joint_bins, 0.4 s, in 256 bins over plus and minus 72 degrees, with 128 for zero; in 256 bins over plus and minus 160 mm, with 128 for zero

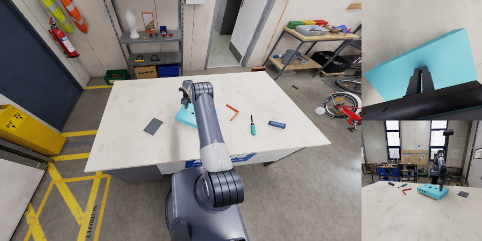R joints -2 79 37 0 64 131, 701 26 80, -1 1 -100, 77 -63 -1, 6. Torso joints 586. Base. Head -6 54. Camera 15 146 842, 58 -6 -81, -10 -99 0

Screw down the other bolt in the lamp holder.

128 128 128 128 128 128 49 128 128 128 128 128 128
